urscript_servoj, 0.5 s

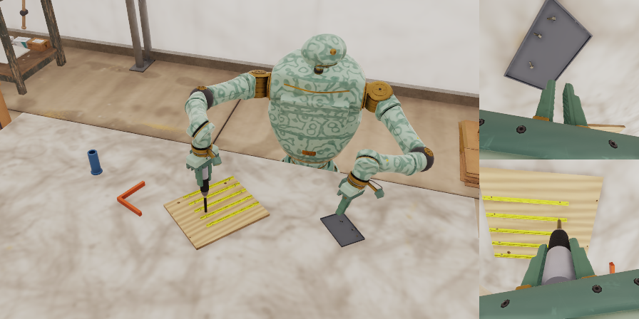R joints 119 37 -91 59 -129 126 -85, 657 -326 194, 0 0 -100, 89 -46 0, 31. L joints 81 37 -56 100 110 -111 -32, 592 148 85, 18 -28 -94, 82 -49 30, 13. Torso joints 173. Base. Camera 1832 58 1240, -77 -17 -61, -22 98 0
servoj([2.0807, 0.6493, -1.5803, 1.0312, -2.2546, 2.1947, -1.4752]) # right
rq_move(184) # right
servoj([1.4192, 0.6429, -0.9731, 1.7377, 1.9122, -1.9365, -0.5600]) # left
rq_move(225) # left
set_torso([0.173])
set_base([0.000, 0.000, 0.0000])

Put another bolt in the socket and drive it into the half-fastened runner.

servoj([2.0826, 0.6490, -1.5811, 1.0312, -2.2548, 2.1967, -1.4759]) # right
rq_move(207) # right
servoj([1.4086, 0.6682, -0.9950, 1.7569, 1.8144, -2.1331, -1.3106]) # left
set_base([0.000, 0.000, 0.0002])
